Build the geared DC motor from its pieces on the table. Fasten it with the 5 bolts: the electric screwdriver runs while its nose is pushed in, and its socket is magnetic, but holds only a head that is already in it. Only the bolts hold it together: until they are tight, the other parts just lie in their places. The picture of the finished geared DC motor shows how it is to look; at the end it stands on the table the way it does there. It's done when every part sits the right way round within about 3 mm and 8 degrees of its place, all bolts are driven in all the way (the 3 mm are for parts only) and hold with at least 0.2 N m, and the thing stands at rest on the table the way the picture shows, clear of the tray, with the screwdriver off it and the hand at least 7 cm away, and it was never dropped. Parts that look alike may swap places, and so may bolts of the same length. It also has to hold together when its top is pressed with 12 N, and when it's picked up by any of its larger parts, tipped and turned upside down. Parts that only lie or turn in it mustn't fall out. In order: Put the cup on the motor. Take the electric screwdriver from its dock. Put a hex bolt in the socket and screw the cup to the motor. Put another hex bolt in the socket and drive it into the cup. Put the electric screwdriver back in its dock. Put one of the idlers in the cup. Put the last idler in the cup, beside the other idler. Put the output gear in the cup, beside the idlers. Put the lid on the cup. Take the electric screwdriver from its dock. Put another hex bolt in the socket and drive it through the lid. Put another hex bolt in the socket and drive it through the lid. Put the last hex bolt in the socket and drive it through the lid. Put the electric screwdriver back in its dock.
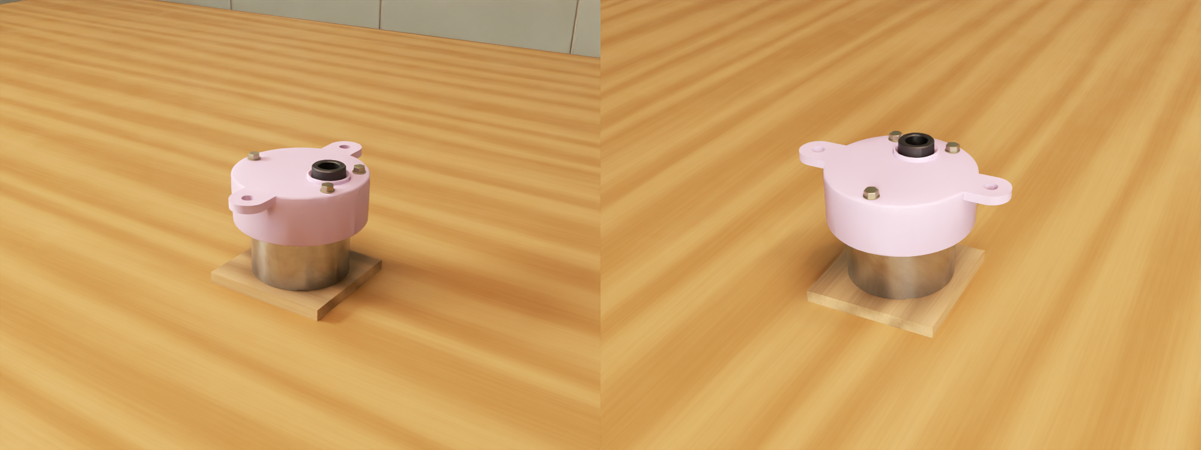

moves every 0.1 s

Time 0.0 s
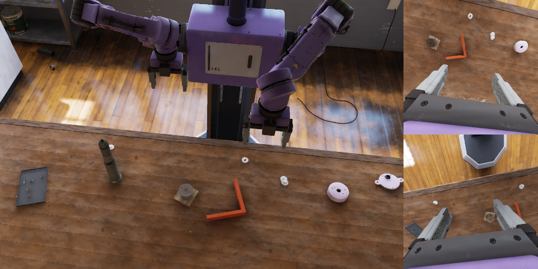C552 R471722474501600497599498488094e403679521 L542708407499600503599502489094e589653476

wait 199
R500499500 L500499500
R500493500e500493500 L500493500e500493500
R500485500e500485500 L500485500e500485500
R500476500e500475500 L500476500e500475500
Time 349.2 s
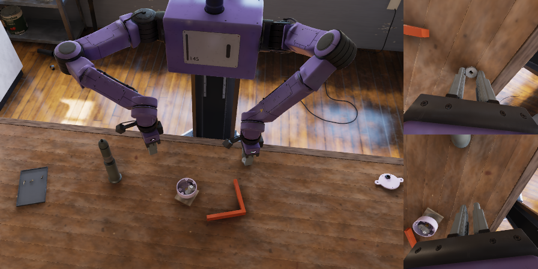C552 R455768443502600501461500592015e388706495 L540790449498600498481501598026e593670461

L500500501500500500494
hold
L500500500
L500500500
L500500500500500500494
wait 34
R497497500 L500496500
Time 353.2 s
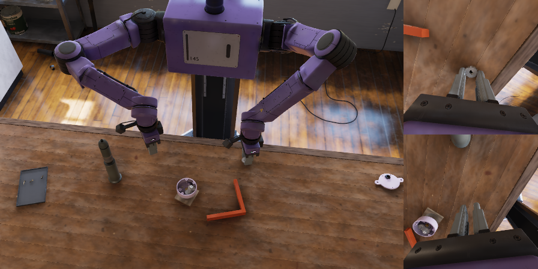C552 R455768443502600501461500592015e388706495 L540790449498600498481501598025e593670461

R494493501 L500492500
R488486502 L498484499500496500500
R483479504 L495478497500491500500e503489508
R477472504 L490474494500483499500
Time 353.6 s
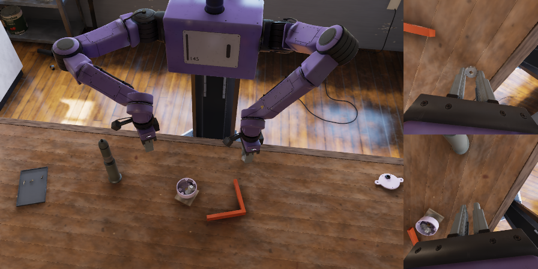C552 R452764444502600501460500592015e387704497 L539785448498600498475502597025e594668463

R473468504 L485472491500476499500
R473468504 L482473489500469499500
R475471504 L479473487500464500500
R481477503 L478476487500461500500
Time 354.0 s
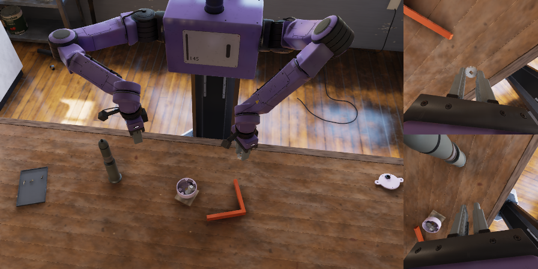C552 R443754445502600501461500592015e383700504 L533777445499600497444502583025e589662465

R487484502 L476478486500460501500
R493491501 L474483485500460501500
L472487483500460501500
L470491482500461500500
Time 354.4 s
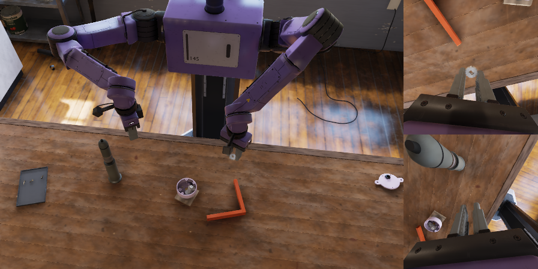C552 R441751446502600501460500592015e382699506 L525771440500600497413502550025e581657467

L469495482500461500500
L468497482500461500500
R500500500 L468498482500460500500
L469498482499460500500
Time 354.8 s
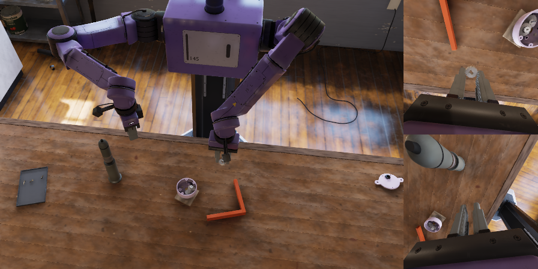C552 R441751446502600501461500592015e382698506 L515770433502600498400502508025e568656466

L469498482499460500500
L469498481499461501500
L468498481500461501500
L469498481500461501500
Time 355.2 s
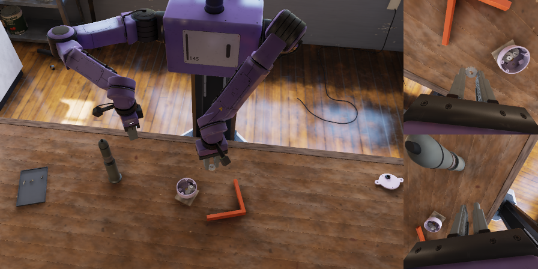C552 R440751446502600501461500592015e382698506 L505769427503600498407502464025e556658466

L469498481500460500500
L468498481500460500500
L468498482500461500500
L468499483499462501500e475518498
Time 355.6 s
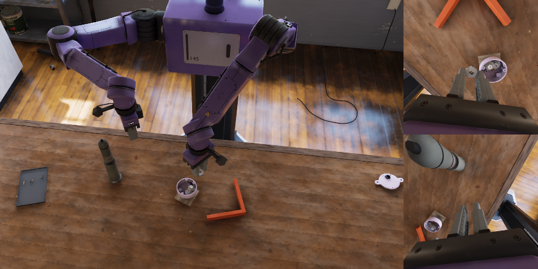C552 R440751446502600501461500592015e382698506 L495769421504600500431503427025e545662467

L471501484499464501500e483521494
L475504486499469501500e489522491
L482508489500476500500e493521490
L489511492500484500500
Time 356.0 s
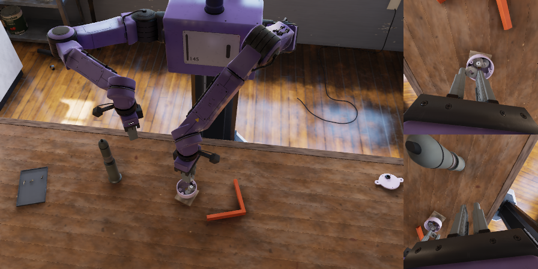C552 R441751446502600501461500592015e382699506 L487770417503600501459502409025e540669465

L494514496500491500500e499515491
L497512498
L499510500
hold
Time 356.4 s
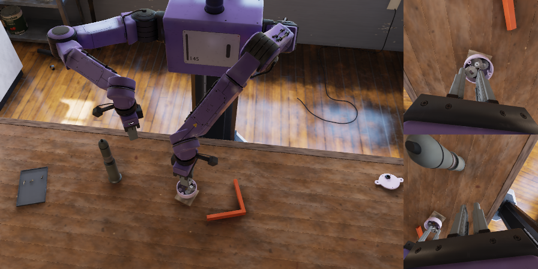C552 R441751446502600501460500592015e382699506 L486774416503600501464502407025e540673462

hold
hold
L500500500
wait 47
L500500500
L500501500
L500502499
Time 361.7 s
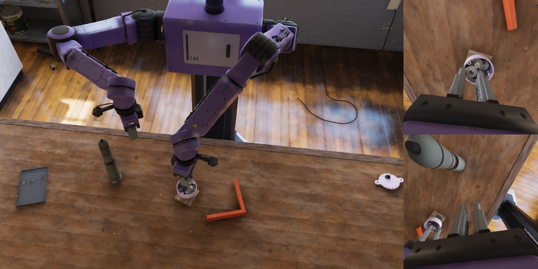C552 R441751446502600501461500592015e382699506 L486775416503600501464502407025e540673462

L500504499
L500504499
hold
L499503500
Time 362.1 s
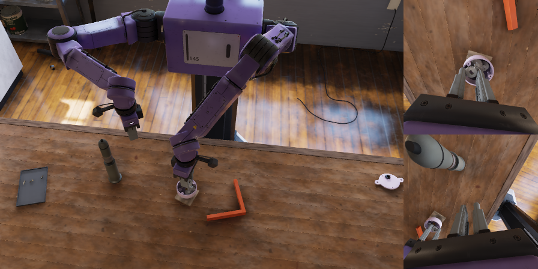C552 R441751446502600501460500592015e382699506 L486776416503600501464502407025e539674462

hold
L500502500
L500501500
hold
hold
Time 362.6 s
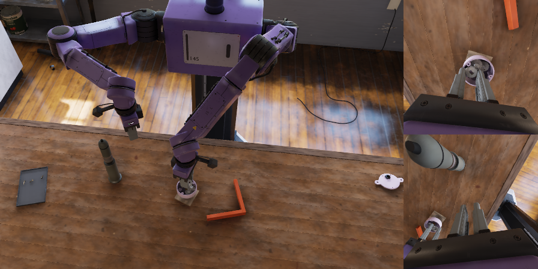C552 R441751446502600501460500592015e382699506 L486777416503600501464502407025e539675462

hold
L501500501
hold
L501500501
L501501501
hold
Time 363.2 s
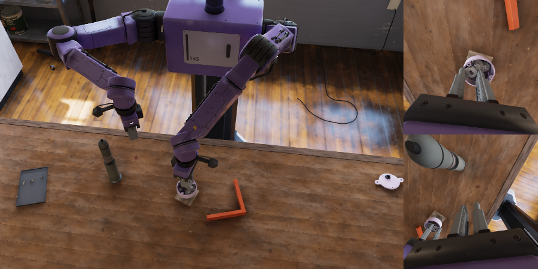C552 R441751446502600501460500592015e382699506 L486777416503600501464502407025e539675462

hold
L500501500
hold
hold
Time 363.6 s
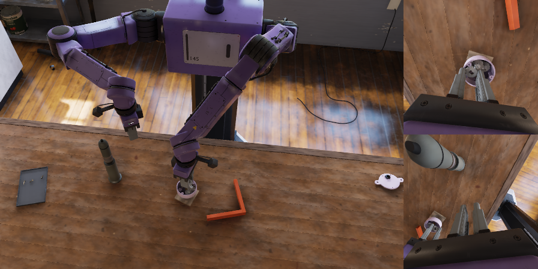C552 R441751446502600501461500592015e382699506 L486777416503600501464502407025e539675462

hold
hold
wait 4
L500499500
L500497500
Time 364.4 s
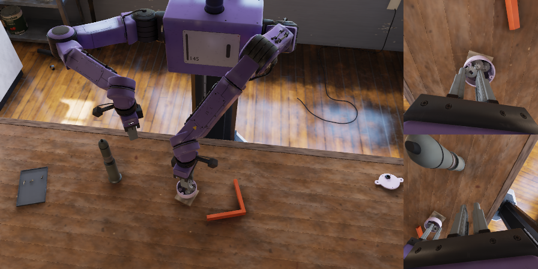C552 R441751446502600501460500592015e382699506 L486777416503600501464502407024e539675462

L500495500
L500495500
L500496501
L500497500
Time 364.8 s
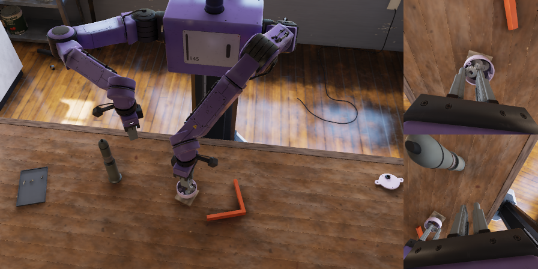C552 R441751446502600501460500592015e382699506 L486776416503600501464502407024e539674462

hold
hold
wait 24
L500501500
L500502500
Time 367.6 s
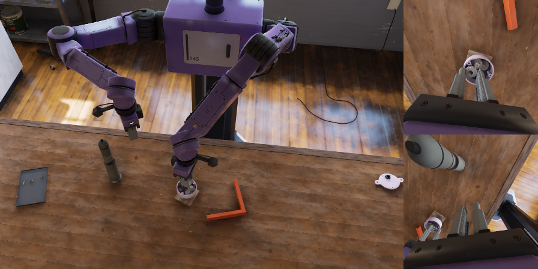C552 R441751446502600501460500592015e382699506 L486775416503600501464502407024e540674462

L500503500
L500503500
L500503500
L500503500
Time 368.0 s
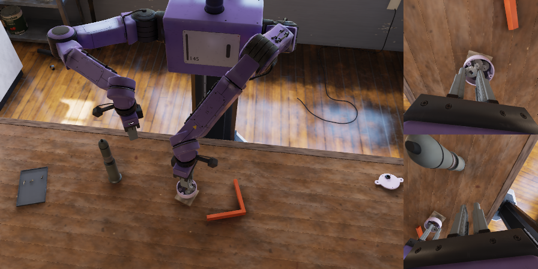C552 R441751446502600501461500592015e382699506 L486776416503600501464502407024e539674462

hold
L500502500
hold
hold
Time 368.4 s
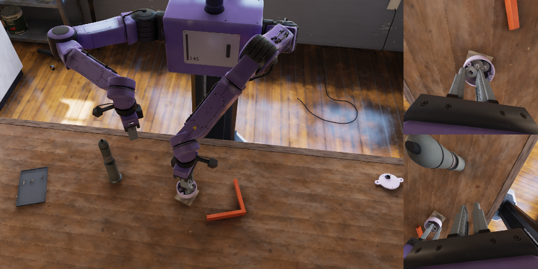C552 R441751446502600501460500592015e382699506 L486777416503600501464502407025e539675462

hold
L501500501
hold
L501500502
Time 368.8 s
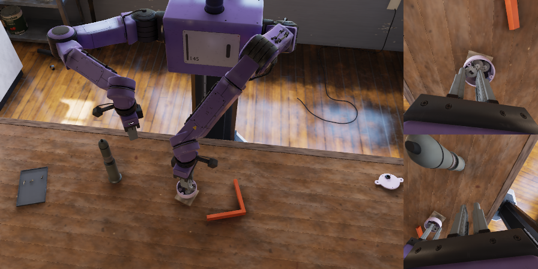C552 R441751446502600501460500592015e382699506 L486777416503600501464502407025e539675462

hold
L501501501
hold
hold
hold
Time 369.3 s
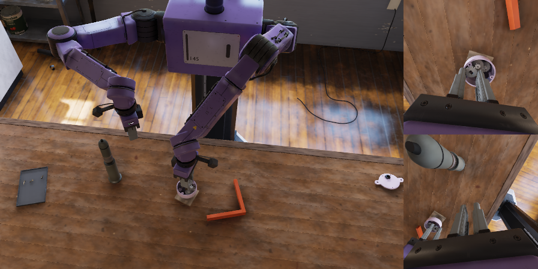C552 R440751446502600501461500592015e382699506 L486777416503600501464502407025e539674462

hold
L500500501
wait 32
L500500501500500500514
L500500500500500500506
hold
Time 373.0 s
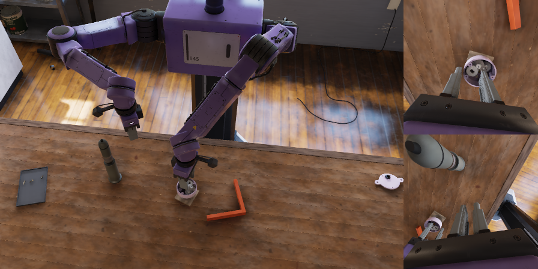C552 R441751446502600501461500592015e382699506 L486777416503600501464502407031e539675462

L500500499500500500494
hold
hold
hold
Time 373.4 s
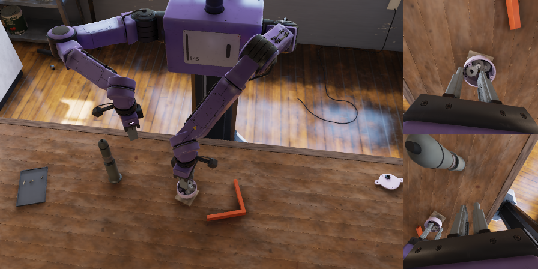C552 R441751446502600501461500592015e382699506 L486777416503600501464502407033e539675462

hold
hold
L500500500500500500503
L500498500
L500495500500500500495
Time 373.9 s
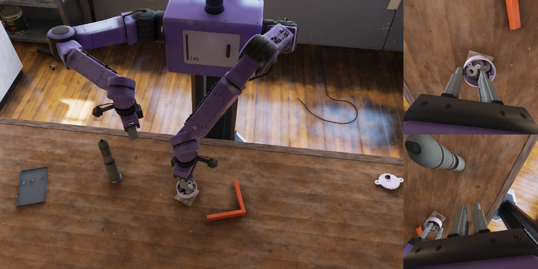C552 R441751446502600501460500592015e382699506 L486777416503600501464502407036e539675462

L499491501
L495485503
L491482504e502494502
L488482505
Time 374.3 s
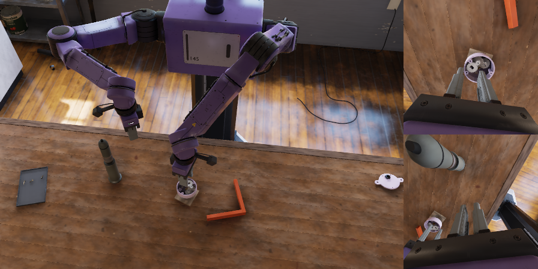C552 R441751446502600501460500592015e382699506 L484773417503600501464502407031e539673463

L490486504e503499499
L493492503
hold
hold
